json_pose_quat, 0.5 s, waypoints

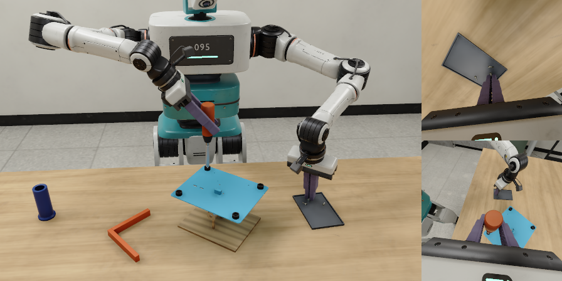R 422 9 1014, 0 64 -77, 100 0 0, 37. L 448 303 779, -21 16 -97, -61 -79 0, 3. Base. Camera 1355 -82 1503, -86 8 -50, 9 100 0
{"right": {"position": [0.422, 0.009, 1.014], "rotation": [0.240, -0.664, -0.666, -0.241], "gripper": 0.037}, "left": {"position": [0.448, 0.303, 0.779], "rotation": [0.043, -0.938, 0.321, 0.125], "gripper": 0.003}, "base": [0.000, 0.000, 0.000]}

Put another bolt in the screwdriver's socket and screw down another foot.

{"right": {"position": [0.422, 0.008, 1.012], "rotation": [0.241, -0.664, -0.665, -0.242], "gripper": 0.028}, "left": {"position": [0.450, 0.303, 0.774], "rotation": [0.009, -0.945, 0.324, 0.029], "gripper": 0.014}}
